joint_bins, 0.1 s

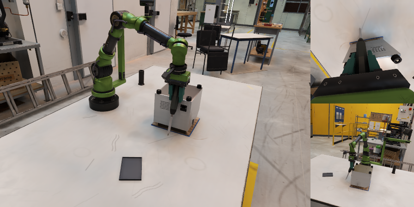R joints 13 27 6 82 -153 -85 104, 462 -55 187, 0 9 -100, -100 -3 0, 33. Camera 752 -830 563, -40 80 -45, 88 47 5

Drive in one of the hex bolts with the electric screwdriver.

128 128 128 128 128 128 128 1
